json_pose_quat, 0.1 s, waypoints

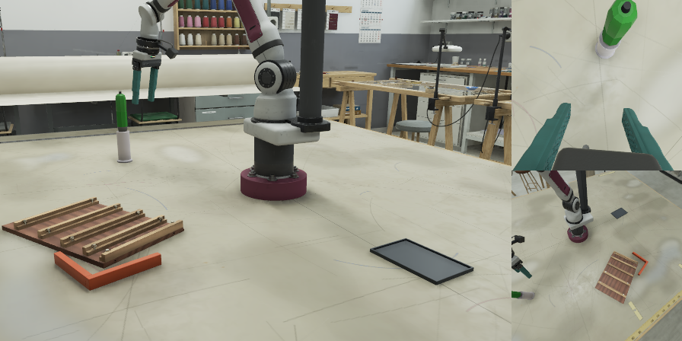R 234 -376 208, 10 -18 -98, -83 -56 2, 56. Camera 574 1058 379, -43 -87 -26, -90 44 0
{"arm": {"position": [0.234, -0.376, 0.208], "rotation": [0.056, 0.880, -0.464, 0.087], "gripper": 0.056}}

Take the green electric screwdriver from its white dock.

{"arm": {"position": [0.242, -0.414, 0.202], "rotation": [0.063, 0.874, -0.473, 0.093]}}
